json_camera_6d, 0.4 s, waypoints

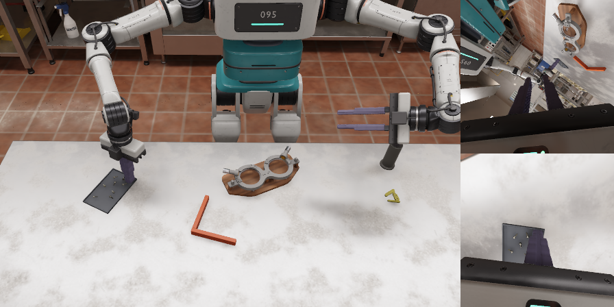R -320 78 1231, -4 71 70, 89 34 -30, 0. L 304 -92 1050, -92 -2 38, 0 100 4, 26. Base. Camera 984, 0 -67 -74
{"right": {"position": [-0.320, 0.078, 1.231], "rotation": [0.452, -0.612, 0.649, 0.891, 0.340, -0.300], "gripper": 0.000}, "left": {"position": [0.304, -0.092, 1.050], "rotation": [0.382, -0.038, 0.924, -0.004, 0.999, 0.043], "gripper": 0.026}, "base": [0.000, 0.000, 0.000]}

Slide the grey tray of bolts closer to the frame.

{"right": {"position": [-0.274, 0.039, 1.269], "rotation": [0.362, -0.657, 0.662, 0.932, 0.274, -0.238], "gripper": 0.001}, "left": {"position": [0.304, -0.092, 1.050], "rotation": [0.381, -0.036, 0.924, -0.005, 0.999, 0.041], "gripper": 0.026}, "base": [0.000, 0.000, 0.000]}
